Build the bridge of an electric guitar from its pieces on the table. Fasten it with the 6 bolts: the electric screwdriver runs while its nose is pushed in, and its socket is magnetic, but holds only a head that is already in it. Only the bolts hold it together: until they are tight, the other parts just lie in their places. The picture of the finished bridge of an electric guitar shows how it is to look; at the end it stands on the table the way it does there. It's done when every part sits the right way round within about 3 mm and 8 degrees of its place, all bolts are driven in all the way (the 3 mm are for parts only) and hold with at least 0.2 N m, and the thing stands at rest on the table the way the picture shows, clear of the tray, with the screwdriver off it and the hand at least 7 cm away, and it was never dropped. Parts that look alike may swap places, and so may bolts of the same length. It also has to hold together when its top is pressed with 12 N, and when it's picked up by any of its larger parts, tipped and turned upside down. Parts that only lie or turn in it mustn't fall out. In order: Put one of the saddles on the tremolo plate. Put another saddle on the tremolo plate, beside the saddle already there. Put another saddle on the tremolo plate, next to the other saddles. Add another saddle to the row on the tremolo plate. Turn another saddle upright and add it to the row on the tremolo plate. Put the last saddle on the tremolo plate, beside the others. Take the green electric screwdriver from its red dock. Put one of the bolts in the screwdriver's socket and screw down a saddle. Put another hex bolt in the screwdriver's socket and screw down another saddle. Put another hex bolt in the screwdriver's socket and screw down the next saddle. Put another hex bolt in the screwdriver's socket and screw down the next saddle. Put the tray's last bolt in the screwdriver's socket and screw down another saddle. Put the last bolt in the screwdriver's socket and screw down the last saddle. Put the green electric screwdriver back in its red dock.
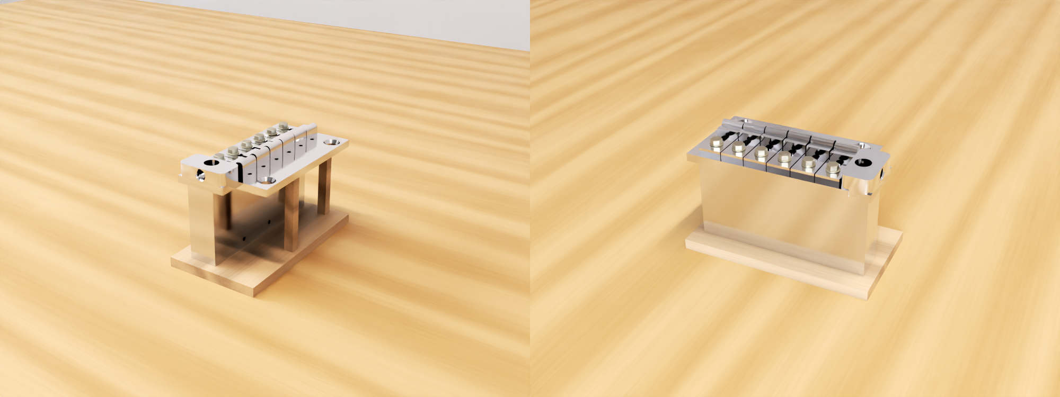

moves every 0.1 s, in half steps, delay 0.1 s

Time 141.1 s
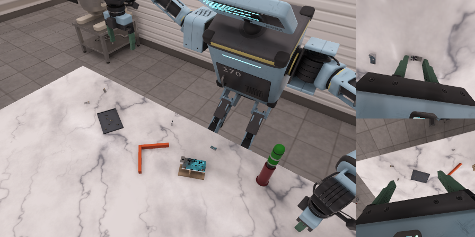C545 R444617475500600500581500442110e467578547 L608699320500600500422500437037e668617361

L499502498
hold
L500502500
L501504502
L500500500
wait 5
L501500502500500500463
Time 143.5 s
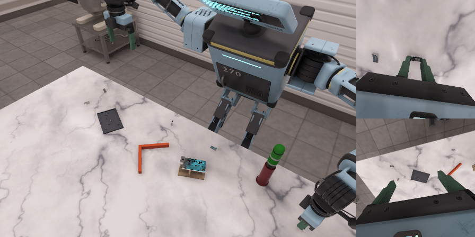C545 R444617475500600500581500442110e467578547 L608696319500600500422500438027e668616361

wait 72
L498498501
L496492501500502500500
L485486507500510500500
L468482518500524500500
L450480531500538500500
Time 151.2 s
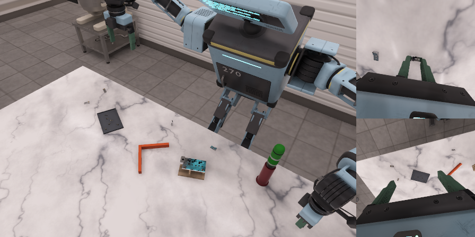C545 R444617475500600500581500442110e467578547 L607694320500600500420499440027e668616361

L432482543500552500500
L420484550500560500500e452486483
L413484551500564500500
L410484551500566500500
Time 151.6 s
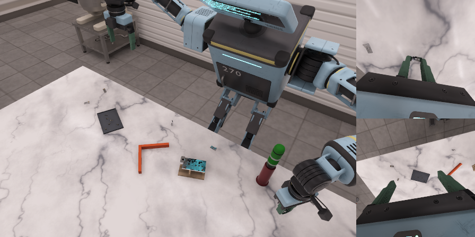C545 R444617475500600500581500442110e467578547 L590690330500600499402500479027e661614358

L410486551502566499500
L410482551501566502500e429488486
L414482553501566502500
L414484553500566500500
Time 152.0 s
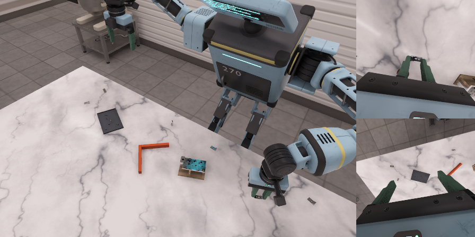C545 R444617475500600500581500442110e467578547 L571686341499600500404500528027e646611354

L412486554500566500500
L411486552500566500500
L411486550500566500500e416492505
L410486548501566502500
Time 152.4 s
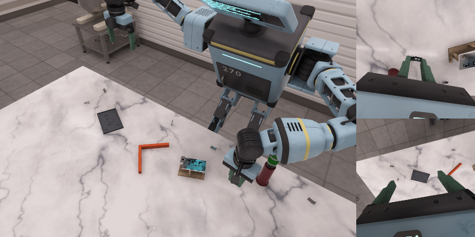C545 R444617475500600500581500442110e467578547 L552683353500600500430500571027e629610354

L412488547501566502500
L410486548500566503500
L410492551498566501500
L411492552500564500500e410500532
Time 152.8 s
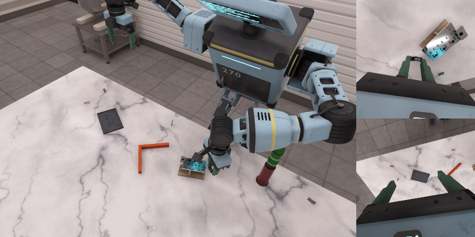C545 R444617475500600500581500442110e467579547 L532681363499600500473499596027e611610356

L417492550500558500500
L428496541498550501500
L449508526498536501500
L469506513501522502500
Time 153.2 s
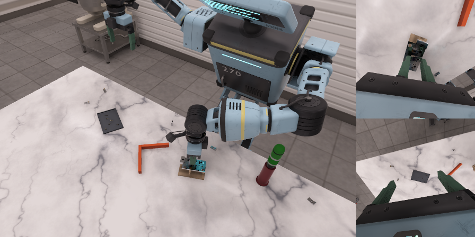C545 R444617475500600500581500442110e467578547 L517680372500600500510500600027e593611364

L487508503
L496508498
L499504498498500501500
hold
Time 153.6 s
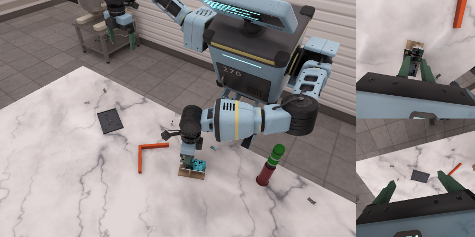C545 R444617475500600500581500442110e467578547 L513681374499600501520499598027e589613366

hold
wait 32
L500504500
L502508499
L502510499
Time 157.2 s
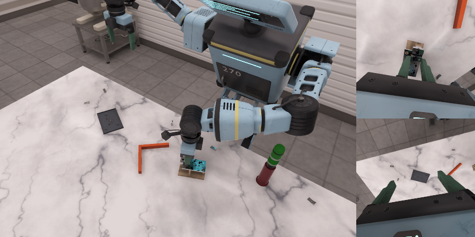C545 R444617475500600500581500442110e467578547 L513681374499600500520500598027e589613366

L499508498
L499508498
L498506501
L500506500
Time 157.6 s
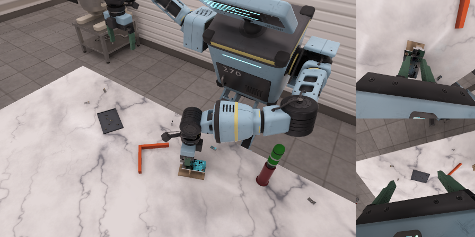C545 R444617475500600500581500442110e467578547 L513683373499600500520500598027e589614366

L500504500
L500504500
hold
L498502501
